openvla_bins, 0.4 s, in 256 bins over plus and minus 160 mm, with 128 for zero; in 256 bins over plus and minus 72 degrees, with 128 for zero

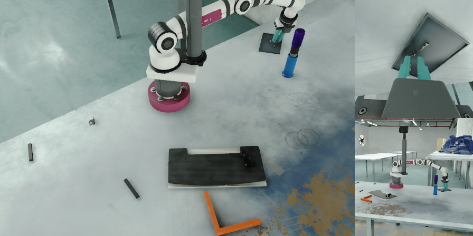R 468 -372 1378, 1 35 94, -99 14 -4, 13. Camera 857, -6 -65 -76

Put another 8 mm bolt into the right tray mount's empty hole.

128 130 130 128 128 128 42
